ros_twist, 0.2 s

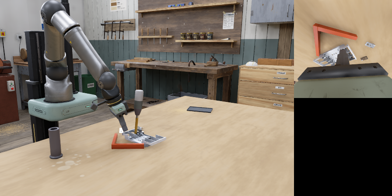R 530 -5 56, 16 28 -95, -87 49 0, 0. Base. Camera 1281 -792 430, -61 76 -22, 78 62 0

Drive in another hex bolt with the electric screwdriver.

twist: {linear: {x: 0.005, y: 0.003, z: -0.013}, angular: {x: -0.10, y: 0.07, z: 0.07}}
gripper: {position: 0.000}
cmd_vel: {linear: {x: 0.000, y: 0.000}, angular: {z: 0.00}}
